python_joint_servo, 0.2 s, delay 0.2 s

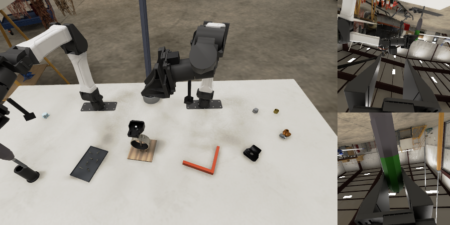R joints -14 -10 98 14 80 -4, 498 -386 339, 98 -8 -21, 7 100 -3, 30. L joints 17 7 65 60 16 -41, 352 50 379, -8 -98 -18, 100 -8 0, 49. Camera 752 130 717, -66 -3 -75, -1 100 -3
right.servo_j([-0.252, -0.173, 1.711, 0.244, 1.401, -0.067])
right.gripper.move(0.030)
left.servo_j([0.289, 0.115, 1.130, 1.053, 0.277, -0.707])
left.gripper.move(0.049)

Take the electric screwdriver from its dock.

right.servo_j([-0.160, -0.121, 1.589, 0.352, 1.245, -0.118])
right.gripper.move(0.020)
